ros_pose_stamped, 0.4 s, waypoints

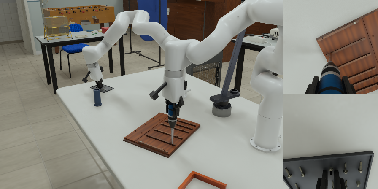R 436 -723 31, -24 -5 -97, 21 -98 0, 10. L 421 135 189, 1 0 -100, 0 -100 0, 37. Camera 1018 978 688, -44 -81 -39, -88 48 -3
right_pose: {position: {x: 0.4362, y: -0.7232, z: 0.0310}, orientation: {x: 0.987, y: 0.103, z: -0.121, w: 0.014}}
right_gripper: {position: 0.0101}
left_pose: {position: {x: 0.4215, y: 0.1346, z: 0.1894}, orientation: {x: 1.000, y: 0.000, z: 0.006, w: 0.001}}
left_gripper: {position: 0.0373}

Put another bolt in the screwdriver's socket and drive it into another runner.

right_pose: {position: {x: 0.4361, y: -0.7231, z: 0.0309}, orientation: {x: 0.987, y: 0.103, z: -0.122, w: 0.014}}
right_gripper: {position: 0.0100}
left_pose: {position: {x: 0.4215, y: 0.1346, z: 0.1904}, orientation: {x: 1.000, y: -0.001, z: 0.006, w: 0.001}}
left_gripper: {position: 0.0275}
